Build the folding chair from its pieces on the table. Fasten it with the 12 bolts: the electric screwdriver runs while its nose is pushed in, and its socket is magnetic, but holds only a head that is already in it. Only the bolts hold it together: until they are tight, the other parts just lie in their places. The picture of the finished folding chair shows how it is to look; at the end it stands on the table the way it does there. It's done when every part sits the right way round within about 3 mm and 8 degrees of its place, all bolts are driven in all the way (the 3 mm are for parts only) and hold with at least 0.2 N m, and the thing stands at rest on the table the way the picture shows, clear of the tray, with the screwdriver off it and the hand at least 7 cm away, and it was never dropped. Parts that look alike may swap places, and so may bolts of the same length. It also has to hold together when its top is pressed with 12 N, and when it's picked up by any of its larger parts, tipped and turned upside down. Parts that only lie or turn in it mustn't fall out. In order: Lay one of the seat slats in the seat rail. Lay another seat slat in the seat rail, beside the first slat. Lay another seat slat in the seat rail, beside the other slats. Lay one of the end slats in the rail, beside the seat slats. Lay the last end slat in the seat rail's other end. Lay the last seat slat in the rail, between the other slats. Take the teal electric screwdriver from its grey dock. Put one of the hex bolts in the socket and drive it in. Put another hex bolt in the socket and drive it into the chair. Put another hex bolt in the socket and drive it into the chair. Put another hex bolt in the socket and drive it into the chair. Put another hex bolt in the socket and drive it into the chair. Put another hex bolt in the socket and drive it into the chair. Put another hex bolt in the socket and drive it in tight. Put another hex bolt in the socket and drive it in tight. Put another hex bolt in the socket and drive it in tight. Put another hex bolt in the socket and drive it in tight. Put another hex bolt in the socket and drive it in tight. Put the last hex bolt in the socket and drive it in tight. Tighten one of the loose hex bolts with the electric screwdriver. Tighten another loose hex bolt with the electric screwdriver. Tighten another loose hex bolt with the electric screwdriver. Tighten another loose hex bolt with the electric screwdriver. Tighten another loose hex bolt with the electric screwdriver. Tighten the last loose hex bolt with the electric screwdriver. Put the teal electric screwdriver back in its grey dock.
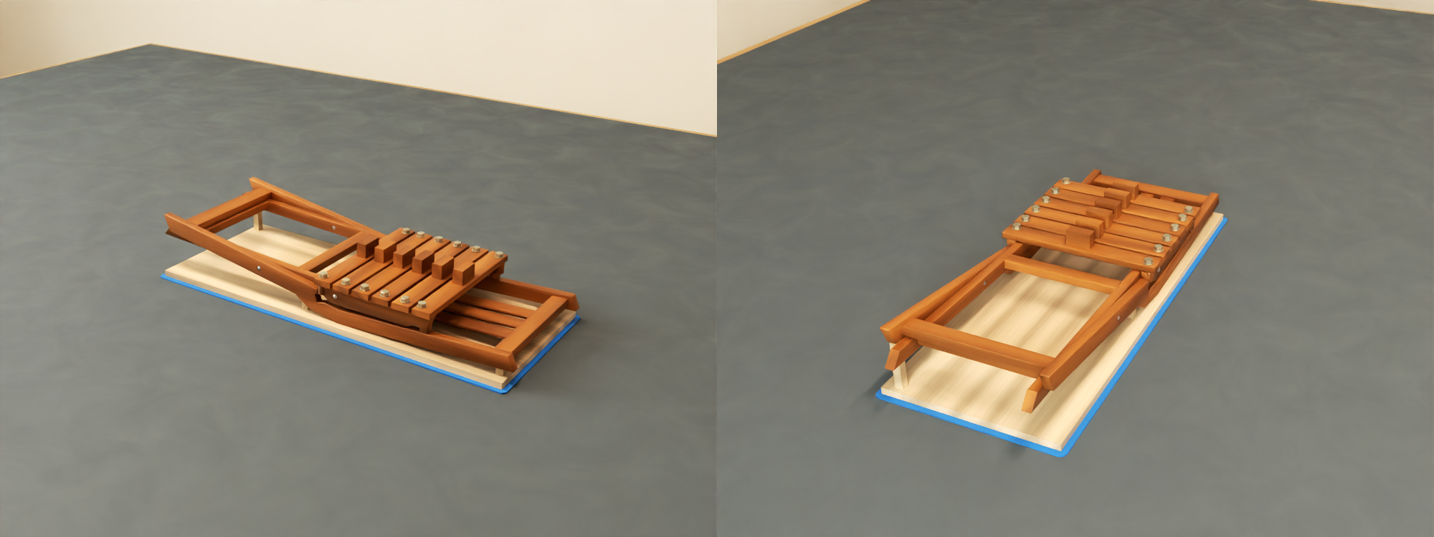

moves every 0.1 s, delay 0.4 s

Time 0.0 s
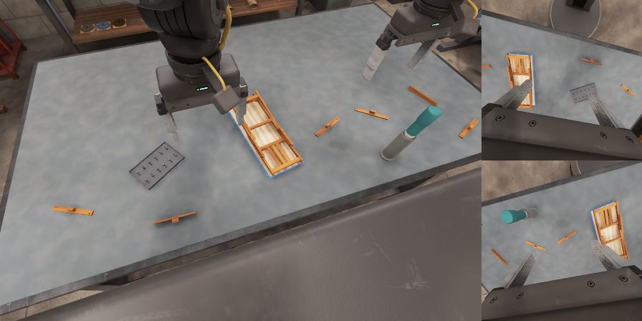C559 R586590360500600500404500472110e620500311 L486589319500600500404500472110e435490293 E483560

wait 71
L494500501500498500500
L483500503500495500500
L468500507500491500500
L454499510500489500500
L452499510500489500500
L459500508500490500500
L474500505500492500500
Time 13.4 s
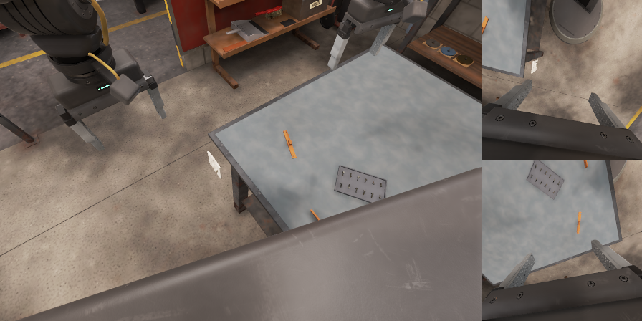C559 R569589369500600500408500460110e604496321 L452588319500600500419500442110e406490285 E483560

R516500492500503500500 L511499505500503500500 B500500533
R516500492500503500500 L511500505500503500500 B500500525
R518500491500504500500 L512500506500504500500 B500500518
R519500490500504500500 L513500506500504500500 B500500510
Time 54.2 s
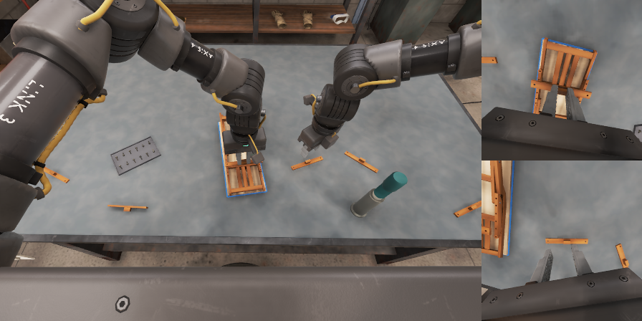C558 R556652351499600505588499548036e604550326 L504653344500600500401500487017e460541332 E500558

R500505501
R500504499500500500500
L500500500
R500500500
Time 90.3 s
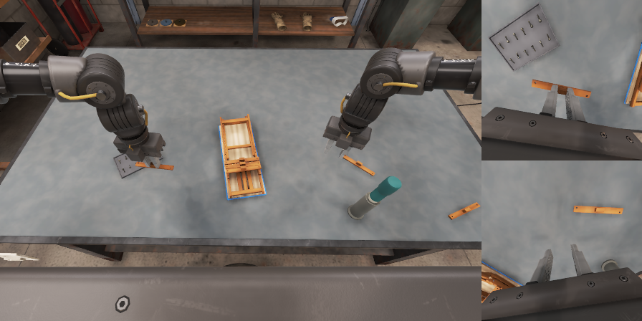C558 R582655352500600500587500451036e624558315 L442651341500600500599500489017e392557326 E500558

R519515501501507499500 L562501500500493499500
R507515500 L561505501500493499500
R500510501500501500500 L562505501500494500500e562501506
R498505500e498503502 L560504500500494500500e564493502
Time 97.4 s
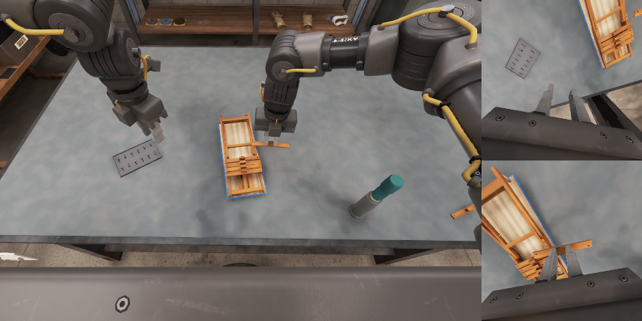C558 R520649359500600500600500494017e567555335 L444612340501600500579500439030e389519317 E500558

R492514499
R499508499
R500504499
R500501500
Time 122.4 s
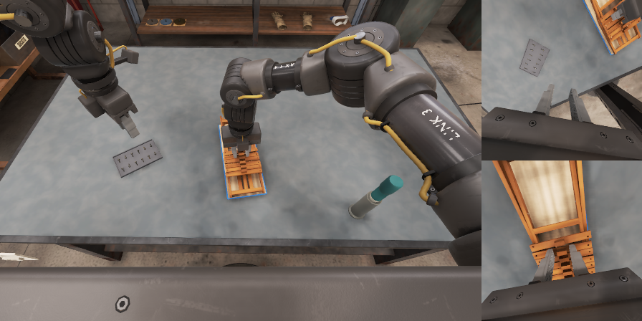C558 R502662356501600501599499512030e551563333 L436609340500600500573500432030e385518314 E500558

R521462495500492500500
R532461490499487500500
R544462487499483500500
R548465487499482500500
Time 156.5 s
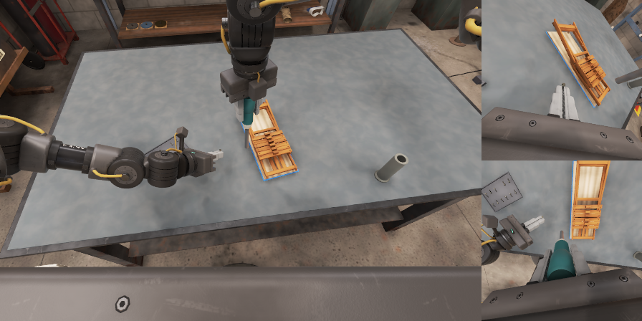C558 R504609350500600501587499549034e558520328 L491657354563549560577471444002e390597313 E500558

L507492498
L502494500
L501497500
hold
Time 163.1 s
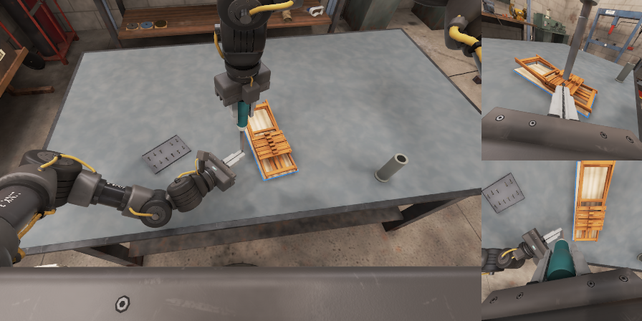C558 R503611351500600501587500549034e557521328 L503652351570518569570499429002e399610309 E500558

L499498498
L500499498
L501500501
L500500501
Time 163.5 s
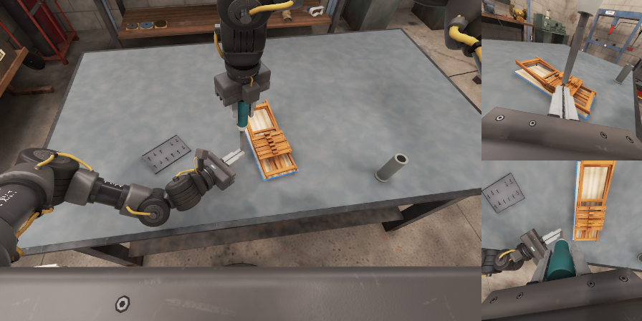C558 R503611351500600501587500549034e557521328 L503650351570518569570499428002e399609310 E500558

L499499500
L500499499
L502499501
L501499502
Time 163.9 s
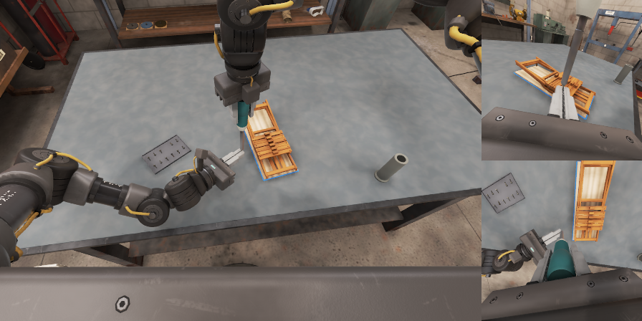C558 R503611351500600501587500549034e557521329 L503649351570518569570499428002e398609310 E500558

L497499501
L497498499
L501498498
L503498499
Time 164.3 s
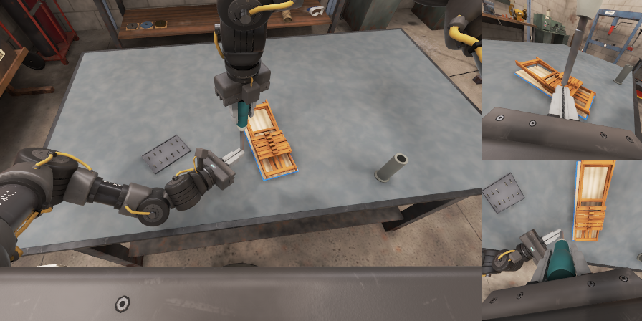C558 R503611351500600501587500549034e557521329 L503649351570518569570499428002e399609310 E500558

L502498500
hold
L500499500501500499500
hold
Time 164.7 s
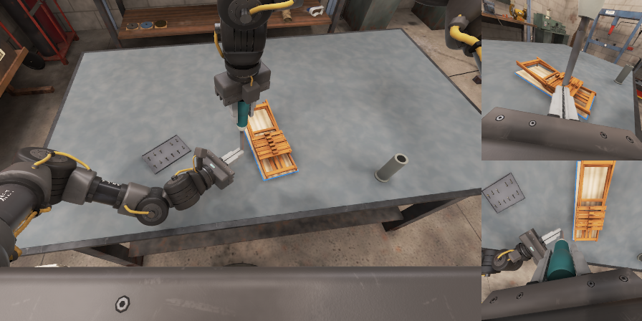C558 R503611351500600501587500549034e557521328 L503649351570519569570499428002e398609310 E500558

hold
hold
hold
hold
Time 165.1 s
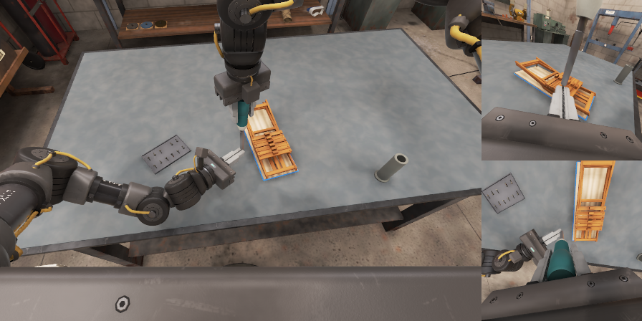C558 R503611351500600501587500549034e557521328 L503649351571518569570499428002e398609310 E500558

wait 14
L500498500
L500497500
L500495500
L500494500503500497500
L501493501506500494500
L501494501509500491500
L501493500509500491500
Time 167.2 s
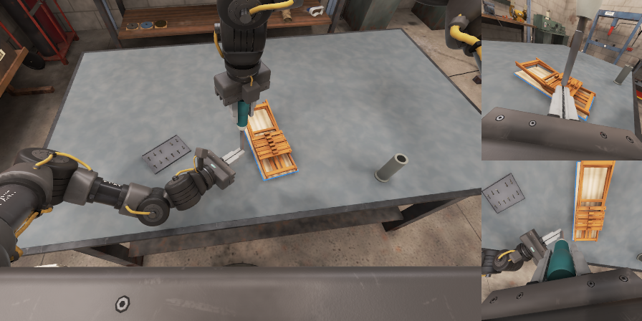C558 R503611351500600501587500549034e557521328 L503649351570518569570499428002e398609310 E500558

R500502499500500500500 L501495500506500494500
L501497500
L500499500
R500502500500499501500 L500501500
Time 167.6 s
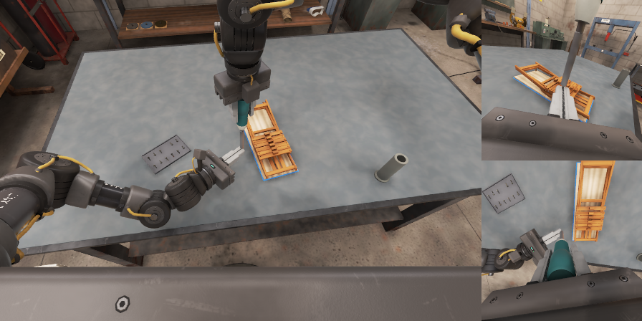C558 R503610351500600501587499549034e557521328 L503647352571510569570499428002e399612308 E500558

R500502500500497501500
R500502500500495500500
R500501499500495500500
R500501499500496500500
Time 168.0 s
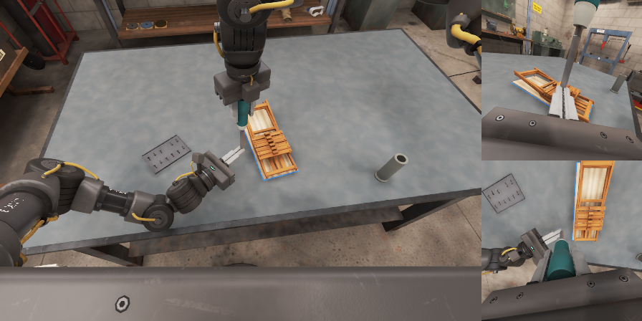C558 R503610351500600501587499549034e557521328 L503647352572503569570499428001e400614306 E500558

R500501499500497500500 L500500499
R500501499 L500501500
hold
hold
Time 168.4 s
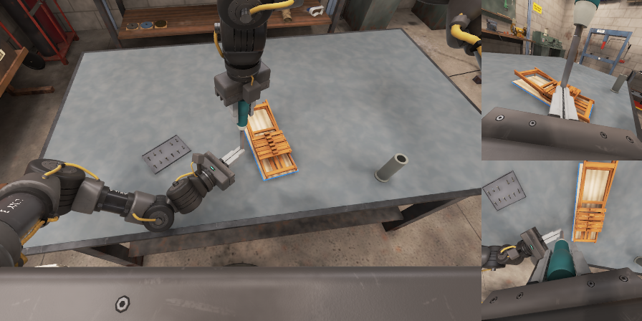C558 R503611351500600502584499554034e557520328 L503647352572503570570499428001e400615306 E500558

hold
hold
hold
hold
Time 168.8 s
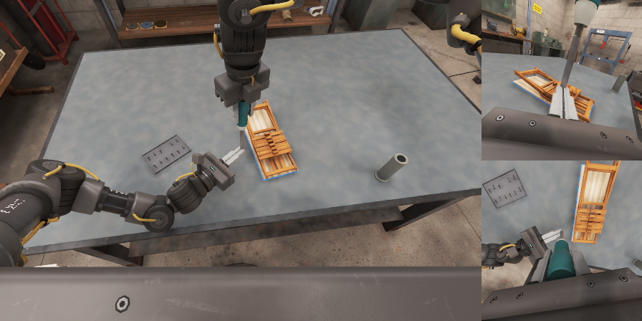C558 R503611351500600502583499555034e557520328 L503648352572503570570499428001e400615306 E500558

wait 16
L500500499
L500501499
L500502499
hold
hold
hold
hold
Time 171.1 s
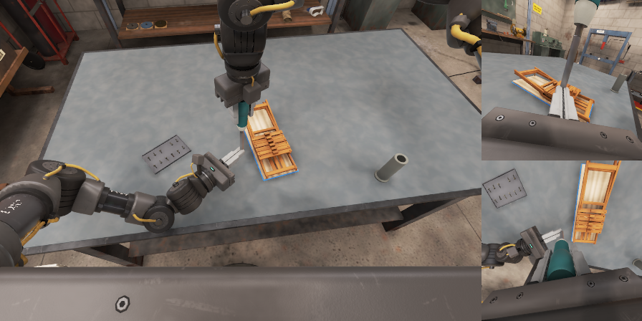C558 R503611350500600502583499555034e557521328 L503648352572502570570499428001e400615306 E500558

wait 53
L500499500
L500498500
L500498501500499500514
L501498501500500500509
L501499500500500500500
L497499497e499499501
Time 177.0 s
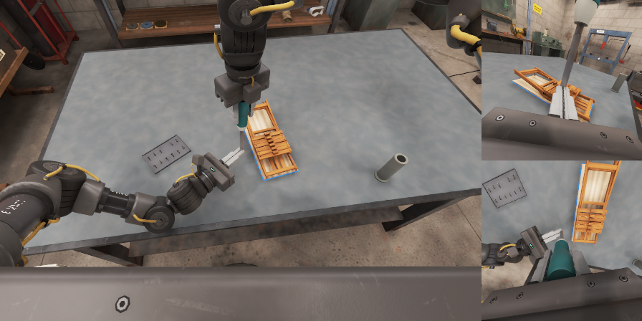C558 R503611350500600501583499555034e557520328 L503648351572502570570499428001e400615306 E500558

L492500491
L484500487498500500500
L476501483496500500500
L469503487488499500500
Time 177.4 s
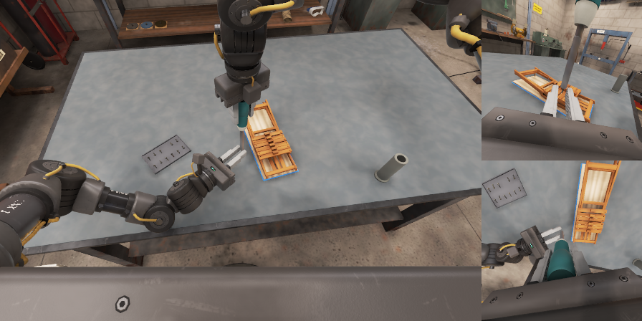C558 R503611351500600502583499555034e557521328 L503648352572503570570499428010e400615306 E500558

L464505494478498500500e463469500
L461505503470496501505
L461506507466495502500
L462507509465492502500
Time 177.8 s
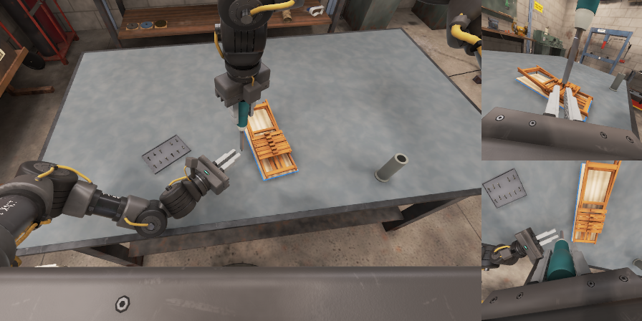C558 R503611350500600501583500555034e557520328 L498648348571505570570498429010e395614304 E500558

L462508511466490503497e472446507
L461508512467489504500
L460507513467487505500
L461506514468485506500
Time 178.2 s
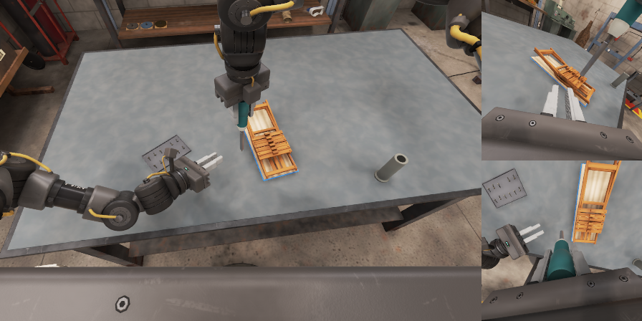C558 R503611350500600501583499555034e557521328 L482650348567534566574471439015e378594306 E500558

L462507514468483507500
R502499504 L462508513469482508500
R505498509500501501500 L461508512471480509500
R510500520500502500500 L460508512472479511500e523468522
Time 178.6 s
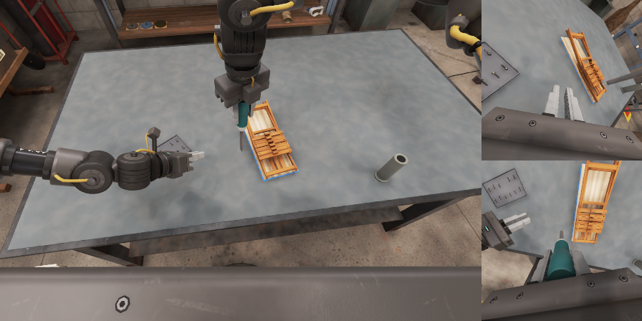C558 R503611351500600501583499555034e557521328 L467654353555563554583454469012e372574310 E500558

R516504530500503500500 L462508513473478512500
R520510539500503500500 L464510514475478513500
R523517544500504500500 L465515515476477515500
R519518539501503500500 L469516513479478515500
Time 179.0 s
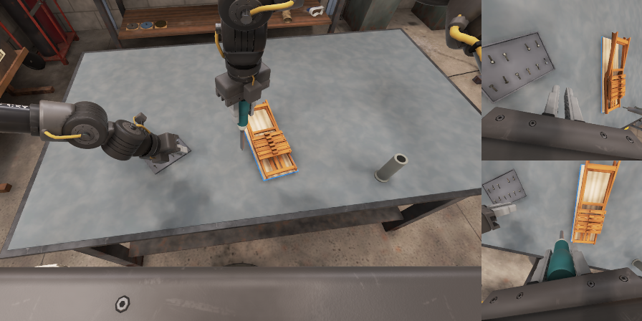C558 R504611353499600501584500555034e558521329 L452657358536586536591458508012e377561317 E500558

R512519526501503500500 L476517510483481514500
R506516512 L485517504489487510500
R502512503 L493514502494494505500
R500507500 L497510500
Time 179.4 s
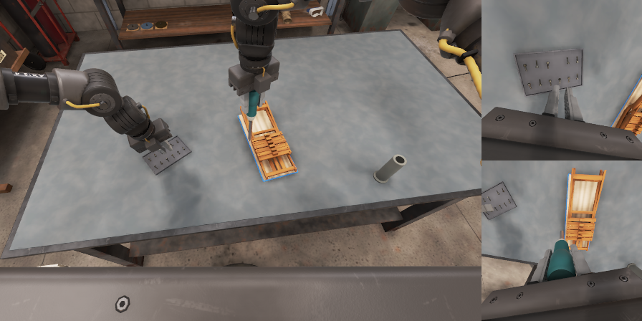C558 R512617368500600501586500551034e558528331 L437663363512598513587483545012e390558325 E500558

R499504499 L499505500
R500502499 L501502500
L501501500
hold
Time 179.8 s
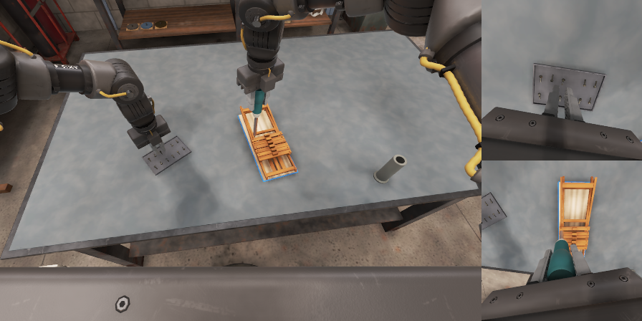C558 R514623373500600501587500549034e557532332 L432669365500600500580500560012e398562329 E500558

R500498500
hold
hold
hold
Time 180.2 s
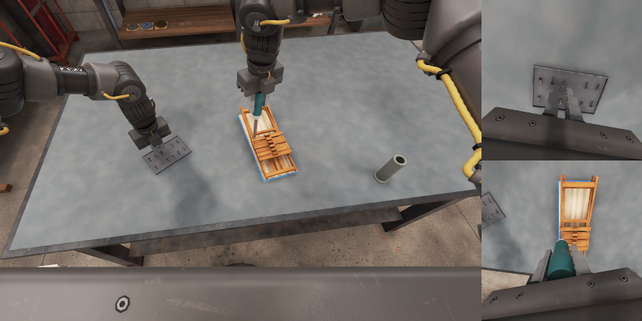C558 R515625372500600501587499549034e557533332 L432670366500600500580500559012e399563329 E500558

hold
hold
hold
hold
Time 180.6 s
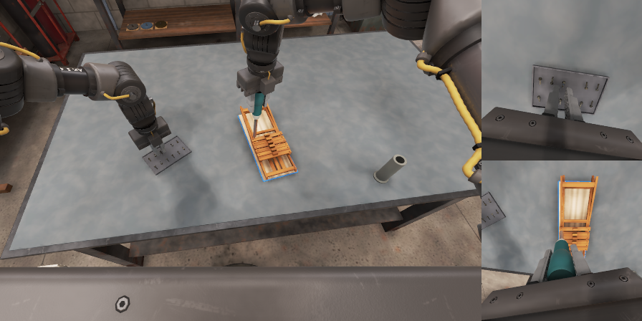C558 R514624373500600501587499549034e557533332 L432670366500600500580500559012e399563329 E500558

hold
hold
hold
hold
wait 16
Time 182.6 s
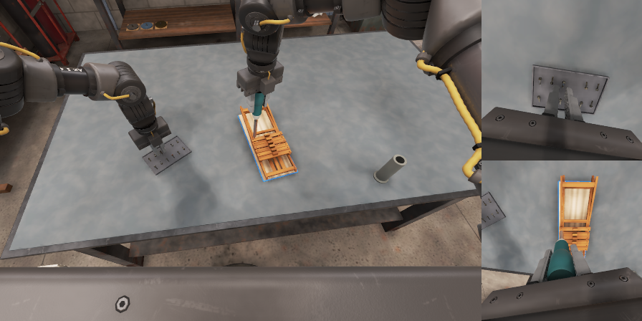C558 R514624373500600501587500549034e557533332 L432670366500600500580500559012e399563329 E500558

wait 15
R498502501 L501504499500502500500
R497506503 L502509498500503500500
R497507503 L502511498500503500500
R498504502 L500508499
R499502501 L500504501
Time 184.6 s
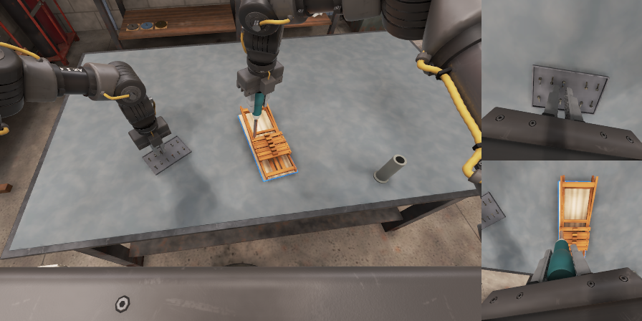C558 R514625373500600501587500549034e557533332 L432670366500600500581500559012e399563329 E500558

L500502500
L500501500
R500500500
hold
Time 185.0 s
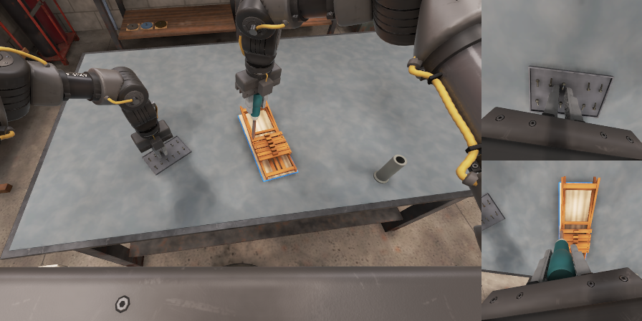C558 R513627374500600501587499549034e555535332 L432673365500600500582500557012e400565329 E500558

R500500501
R500500501
R500501500
R500501500
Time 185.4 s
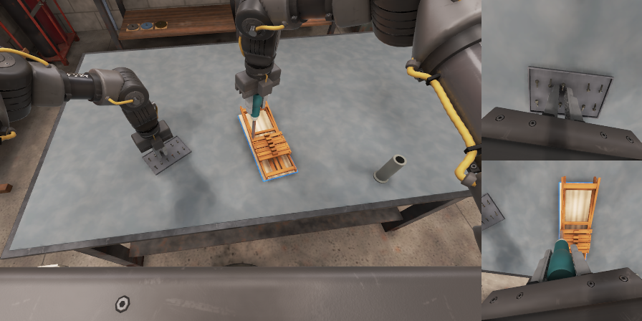C558 R513627374500600501587500549034e555535332 L432674365500600500582500557012e400566329 E500558

R500501500
hold
R500500499
hold
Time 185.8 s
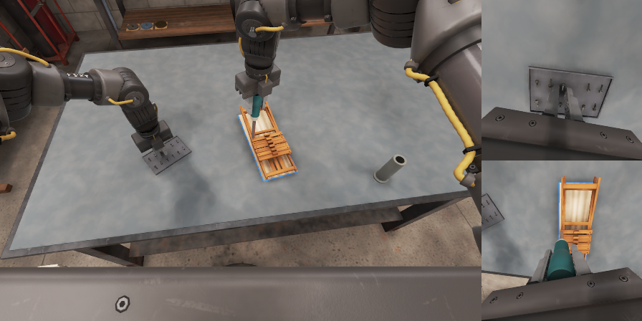C558 R513628374500600501587499549034e555536332 L432674365500600500582500557012e400566329 E500558

hold
hold
hold
hold
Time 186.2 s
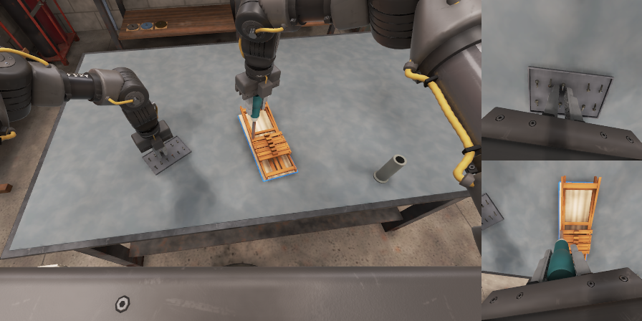C558 R513628374500600501587499549034e555536333 L432674365500600500582500557012e400566329 E500558

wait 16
R500500499
hold
R500500499
R500500499
R500501499
hold
R500500500
R500500500
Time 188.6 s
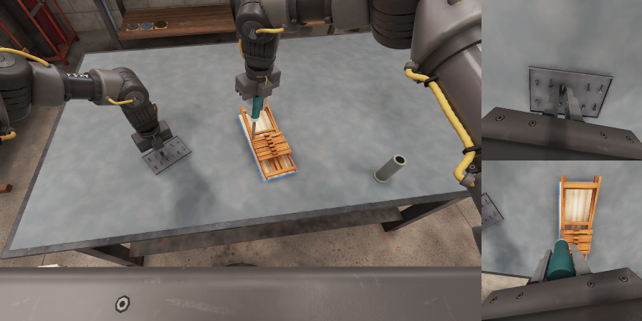C558 R513629374500600501587499549034e555536333 L432674365500600500582500557012e400566329 E500558

hold
hold
hold
hold
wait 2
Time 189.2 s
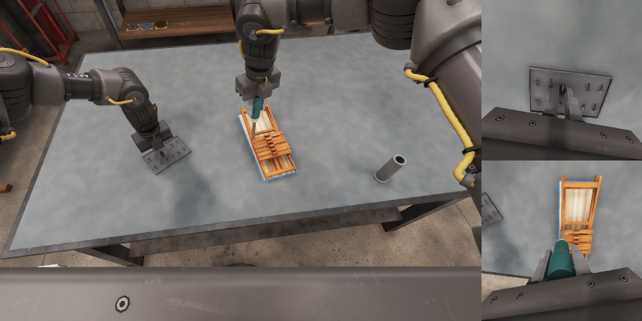C558 R513629374500600501587500549034e555536333 L432674365500600500582500557012e400566329 E500558

hold
hold
hold
hold
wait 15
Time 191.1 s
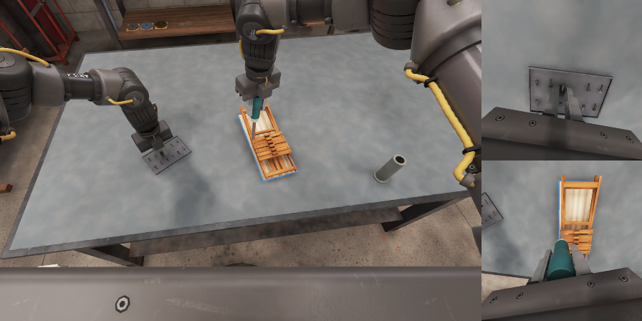C558 R513629374500600502587499549034e555536333 L432674366500600500582500557012e400566329 E500558

hold
R500499501
R499499502
hold
R499500502
R499500500
R499500499
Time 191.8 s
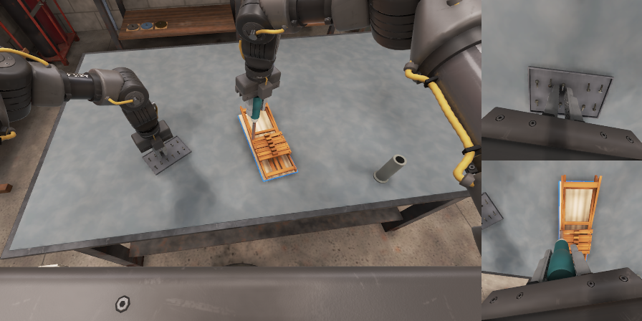C558 R513629374500600501587500549034e555536333 L432674365500600500582500557012e400566329 E500558

R501499499
R501499501
hold
R499499501
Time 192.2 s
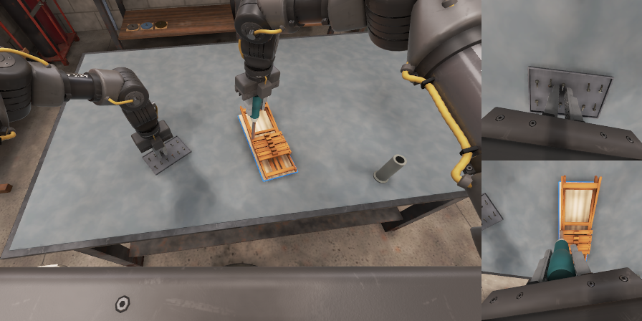C558 R513629374500600501587499549034e554537333 L432674365500600500582500557012e400566329 E500558

R499499499
hold
R501499499
R501499501
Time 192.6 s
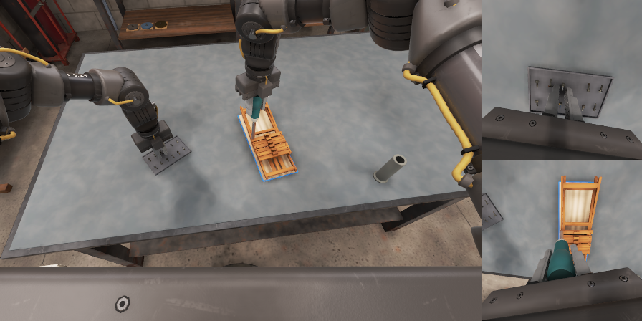C558 R513629374500600501587500549034e554537333 L432674365500600500582500557012e400566329 E500558

R500498501
R498499500
hold
R499500499
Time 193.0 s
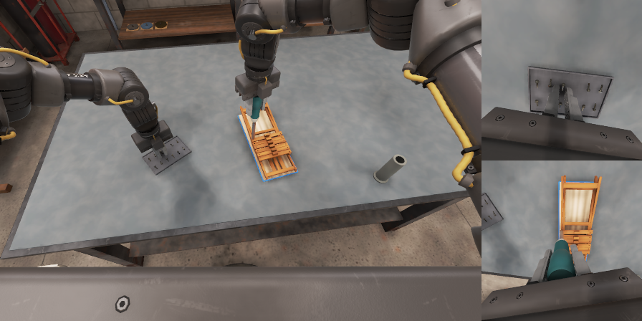C558 R513629374500600502587499549034e555536333 L432674365500600500582500557012e400566329 E500558

hold
hold
hold
hold
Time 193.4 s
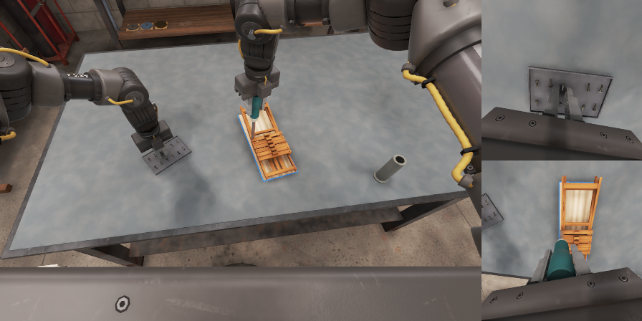C558 R513629374500600502587499549034e554537333 L432674365500600500582500557012e400566329 E500558

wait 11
R500499500
R501498500
R501497501
R500498502
R499499501
R499500497
R500500496
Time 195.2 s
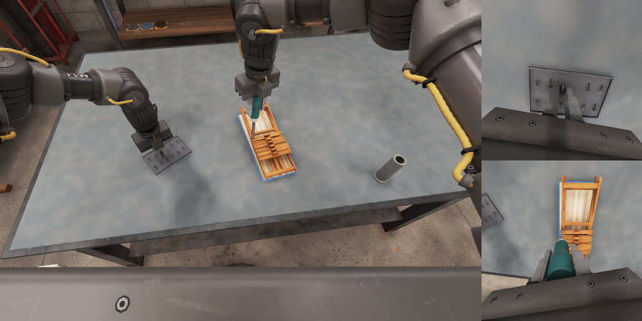C558 R513629374500600501587500549034e555536333 L432674365500600500582500557012e400566329 E500558

R502500498
R502500501
R499500502
R497500501
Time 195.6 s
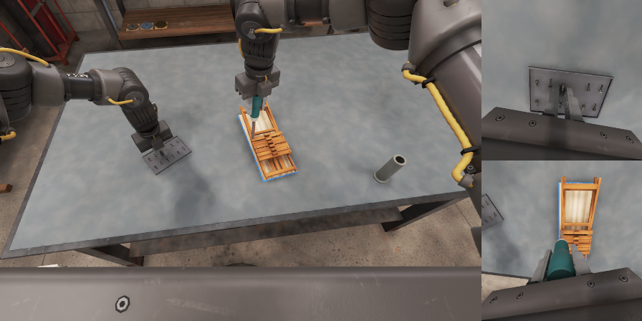C558 R513629374500600501587499549034e555536333 L432674365500600500582500557012e400566329 E500558

R498500499
R500499498
R501499500
hold
